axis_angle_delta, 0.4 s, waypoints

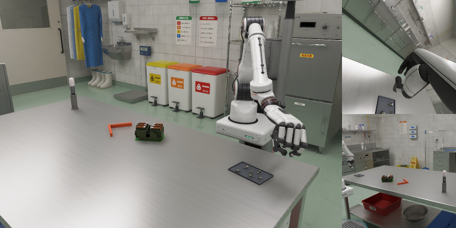R 542 421 104, 35 16 -92, 33 90 28, 1, tips 24 50 155, 26 84 157, 9 61 105, -14 57 94, -30 56 85. Base. Camera 1534 720 598, -72 -62 -33, -65 76 -1

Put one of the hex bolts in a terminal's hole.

position: 1.5 -7.5 -4.5; rotation: -0.62 0.50 0.61 13.5; gripper: 0.1; thumb: 0.0 -0.1 0.0; index: 0.0 0.0 0.0; middle: 0.0 0.0 0.0; ring: 0.0 0.0 0.0; little: 0.0 0.0 0.0
base: 0.0 0.0 0.0
